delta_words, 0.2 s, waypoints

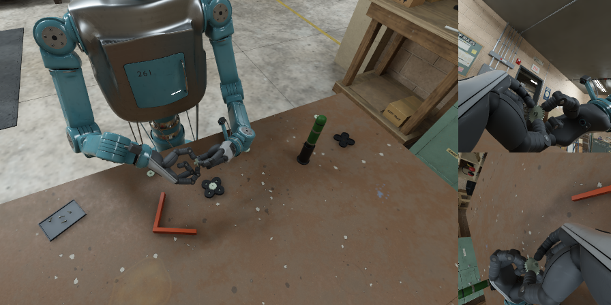R -68 558 398, 90 0 43, 25 82 -52, 12, tips 18 28 106, 18 66 108, 6 44 65. L -77 558 389, -88 7 -47, -32 64 70, 13, tips 17 -27 106, 17 -66 107, 6 -45 64. Base. Camera 744, 2 79 61, 100 -3 0

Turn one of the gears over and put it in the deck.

R right 0 close 12t500503499i500496499m500500500 L right 0 close 13t501497500i500502499m500500500 B500500500
